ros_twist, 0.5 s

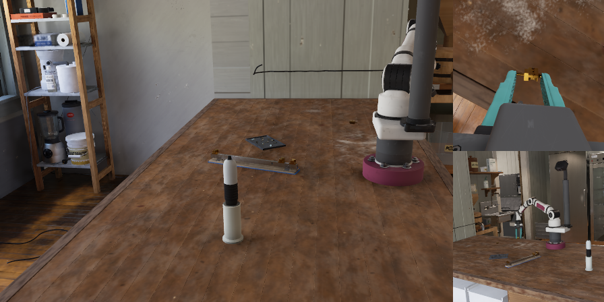R -90 -464 34, 32 14 -94, 42 -91 0, 34. Camera 206 1356 516, 20 -93 -31, -98 -20 -4

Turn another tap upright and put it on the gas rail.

twist: {linear: {x: 0.005, y: -0.002, z: 0.017}, angular: {x: 0.01, y: 0.03, z: 0.00}}
gripper: {position: 0.032}
